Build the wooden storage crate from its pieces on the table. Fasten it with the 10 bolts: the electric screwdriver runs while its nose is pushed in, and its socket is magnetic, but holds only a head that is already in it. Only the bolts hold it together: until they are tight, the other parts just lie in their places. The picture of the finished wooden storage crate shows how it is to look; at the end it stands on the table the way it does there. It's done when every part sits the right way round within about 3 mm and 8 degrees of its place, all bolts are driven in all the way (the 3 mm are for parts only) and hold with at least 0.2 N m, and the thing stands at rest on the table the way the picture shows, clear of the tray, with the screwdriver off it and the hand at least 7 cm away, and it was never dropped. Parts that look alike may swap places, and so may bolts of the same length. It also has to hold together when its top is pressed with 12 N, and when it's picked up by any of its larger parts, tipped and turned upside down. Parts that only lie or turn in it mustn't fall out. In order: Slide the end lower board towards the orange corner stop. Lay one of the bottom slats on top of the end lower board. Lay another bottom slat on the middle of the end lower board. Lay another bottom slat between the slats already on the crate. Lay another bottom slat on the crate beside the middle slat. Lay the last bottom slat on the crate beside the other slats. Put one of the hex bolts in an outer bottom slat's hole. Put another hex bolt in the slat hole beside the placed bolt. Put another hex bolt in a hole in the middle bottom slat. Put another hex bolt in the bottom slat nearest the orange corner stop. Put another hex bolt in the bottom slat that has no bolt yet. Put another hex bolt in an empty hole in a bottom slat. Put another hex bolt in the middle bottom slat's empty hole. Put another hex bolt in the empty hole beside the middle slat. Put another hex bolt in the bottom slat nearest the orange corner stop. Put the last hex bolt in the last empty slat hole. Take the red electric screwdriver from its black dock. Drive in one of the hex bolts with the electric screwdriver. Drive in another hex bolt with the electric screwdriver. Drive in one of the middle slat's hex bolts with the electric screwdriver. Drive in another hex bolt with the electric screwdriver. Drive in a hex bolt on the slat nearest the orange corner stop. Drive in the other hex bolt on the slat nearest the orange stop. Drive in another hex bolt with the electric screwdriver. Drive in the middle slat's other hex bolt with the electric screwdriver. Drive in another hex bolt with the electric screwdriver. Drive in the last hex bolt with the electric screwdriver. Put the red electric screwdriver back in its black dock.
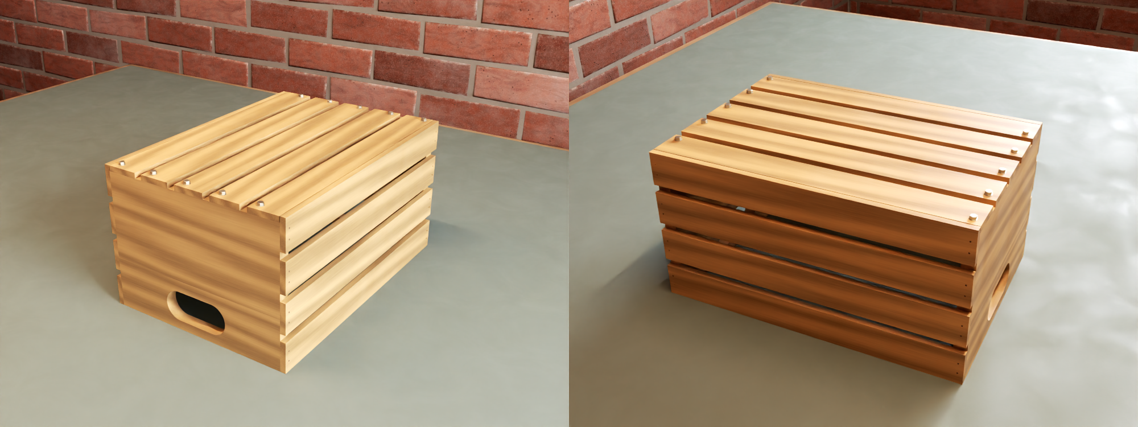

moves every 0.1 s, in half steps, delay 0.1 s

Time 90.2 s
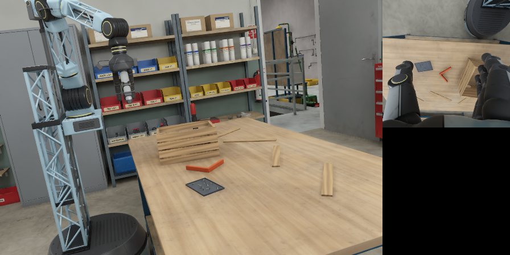C512 R430522571500600500473500596152t500408676i530590678m500590678r470590678e345410636

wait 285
R498502499499498502500
R497506497496494502500
R495508496495492503500
R494508495493492505500
R494510495493490505500
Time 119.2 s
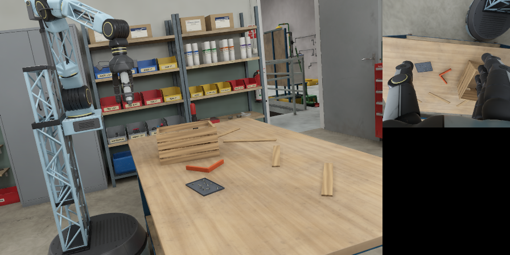C512 R429524570498600496468503595152t500408676i530590678m500590678r470590678e346410636

R492512494492486506500
R492514491491484508500
R493516489488482508500
R493516489487478510500
R491514489485476511500e514496512
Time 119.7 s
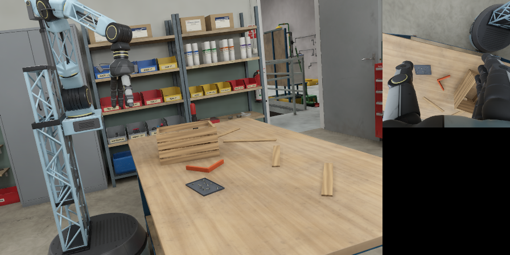C512 R428527567493599488455508589152t500408676i530590678m500590678r470590678e347410636

R492516488485474511500
R493516486484472513500
R496516486486470514500
R496514486484468516500e517498511
R499514486483464514500
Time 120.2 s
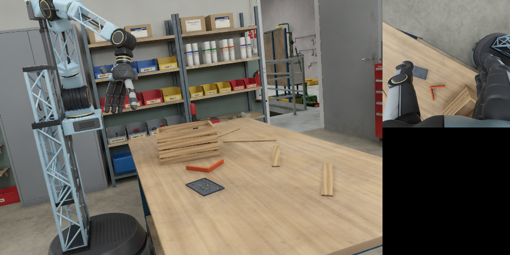C512 R426531563487595473432512573152t500408676i530590678m500590678r470590678e350410638

R502512488482462516500
R505512488483460517500
R509512489485458518500e518498513
R512512492483456520500
R515510497483454520500
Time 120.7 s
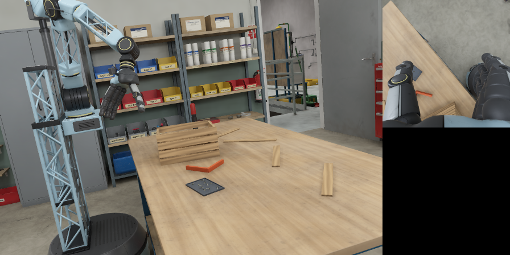C512 R427535559487587452407506537152t500408676i530590678m500590678r470590678e355409641

R518510500483450520500e516496516
R523510501484448523500
R526510509484448523500e519498518
R529512512485448524500
R531512519486446522500e515498520
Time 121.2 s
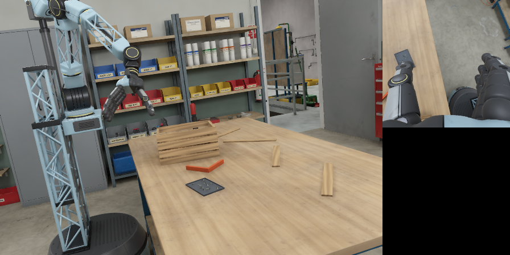C512 R433537559495578437401490495152t500408676i530590678m500590678r470590678e358409644

R535514524488444524500
R537516531487442525500e515496520
R539520535488440527500
R543524539489438525500e516498516
R549528544492434525500e517498517
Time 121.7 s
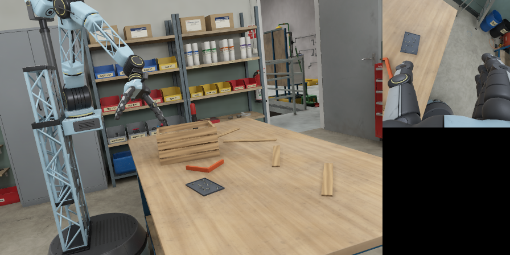C512 R445542568516571431426463444152t500408676i530590678m500590678r470590678e363408649

R554534551497428526500e517500514
R553538552499426526500e517502511
R546540554502428525500
R538540558504430524500e515502507
R528538563505432522500
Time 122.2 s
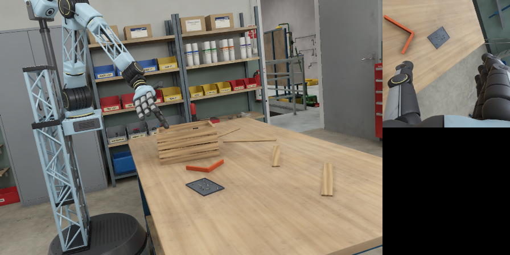C512 R457551581537576446480450416152t500408676i530590678m500590678r470590678e367409651

R523534572505432522500
R520528579506432521500
R519520589506436518500
R518510596504440517500e509494526
R514504598506444515500
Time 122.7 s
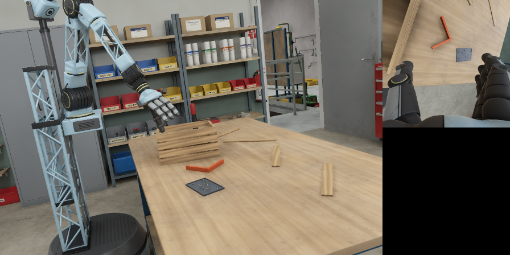C512 R464559605546586477545455423152t500408676i530590678m500590678r470590678e371408657

R509500601504446517500
R503496596503452515500
R498494590503458515500
R488496579503460515500
R483496570501462517500
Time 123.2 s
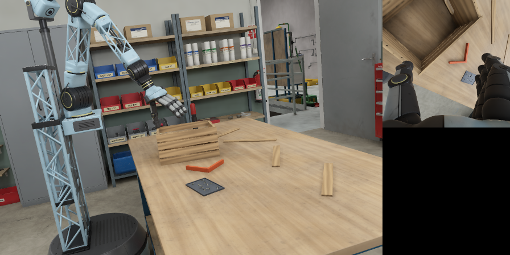C512 R464559630538592498580466451152t500408676i530590678m500590678r470590678e371406665

R479496563500464518500
R474496556499466517500
R473496548499470517500
R471494541497472519500
R473494535496474517500
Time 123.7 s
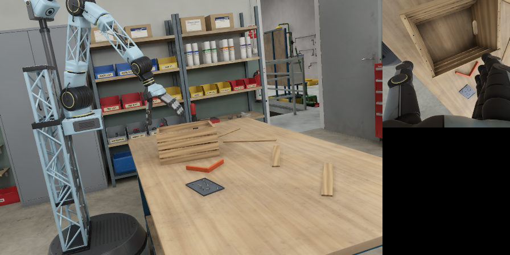C512 R457559644524597505594478476152t500408676i530590678m500590678r470590678e370405671

R473494529496476515500
R472494521496478515500
R473494517496480515500
R477494515494482513500
R480494512495486512500
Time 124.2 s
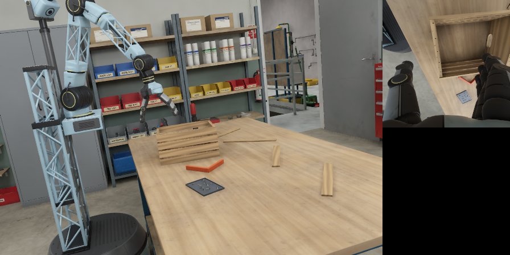C512 R449557650510599504599490498152t500408676i530590678m500590678r470590678e368404675

R481494510495488512500
R485494506495488509500
R488496505496490507500
R489496504498494506500
R493498502499496504500
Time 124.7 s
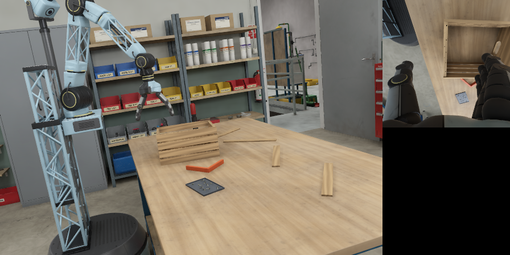C512 R444556652502600501600498508152t500408676i530590678m500590678r470590678e367403677

R496498502497496503500
R497500500499498502500
hold
hold
hold
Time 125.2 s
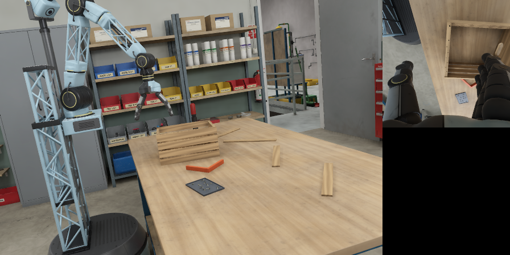C512 R444555652500600500599500510152t500408676i530590678m500590678r470590678e367403678

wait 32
Rt500503500i500497500m500497500r500497500
R500504500t500506500i500494500m500494500r500494500
R500510500t500509500i500491500m500491500r500491500
R500518500t500510500i500490500m500490500r500490500
R500526500t500510500i500490500m500490500r500490500
R500528500t500508500i500490500m500490500r500490500
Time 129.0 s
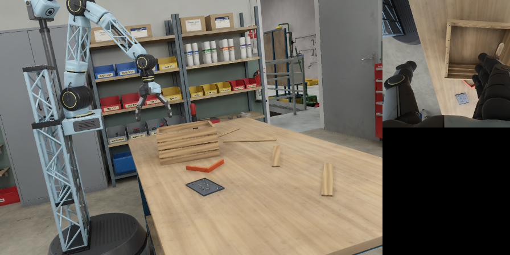C512 R444558652500600500599500510141t500417676i530581679m500581679r470581679e368404677

R500528500t500507499i500489499m500489499r500490499
R499528502t500506499i500489499m500489499r500489499
R499528502t500506500i500489500m500489500r500489500
R500528500t500507500i500490500m500490500r500489500
R501528498t500508499i500489500m500489500r500489500
